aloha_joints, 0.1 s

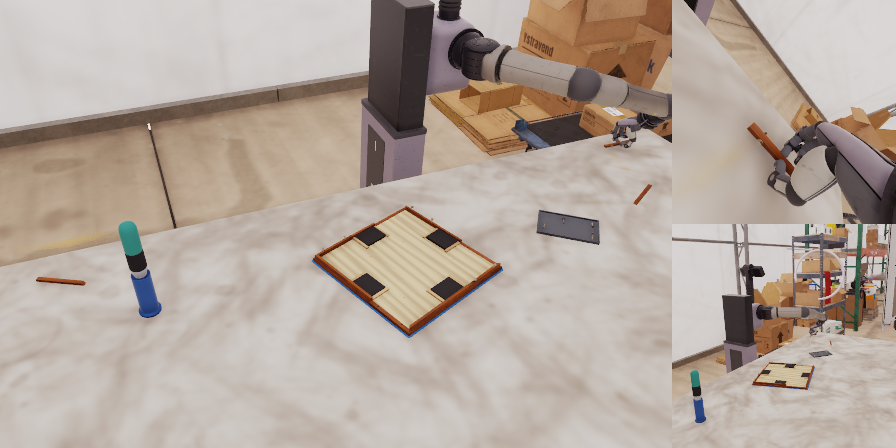R joints 94 61 63 61 -38 -75 -103, 498 -337 9, 1 2 -100, 4 100 2, 0, tips 15 31 89, 16 49 91, 5 38 53, -8 36 47. Torso joints 664. Base. Camera -856 -1493 914, 28 74 -61, 94 -35 0
[1.635, 1.069, 1.103, 1.058, -0.657, -1.310, -1.802, 0.00, 0.015, 0.031, 0.089, 0.016, 0.049, 0.091, 0.005, 0.038, 0.053, -0.008, 0.036, 0.047, 0.664, 0.000, 0.000, 0.000]

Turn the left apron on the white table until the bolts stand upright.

[1.626, 1.014, 1.100, 1.018, -0.668, -1.422, -1.934, 0.00, 0.016, 0.036, 0.087, 0.017, 0.043, 0.088, 0.005, 0.038, 0.054, -0.008, 0.036, 0.048, 0.664, 0.000, 0.000, 0.000]
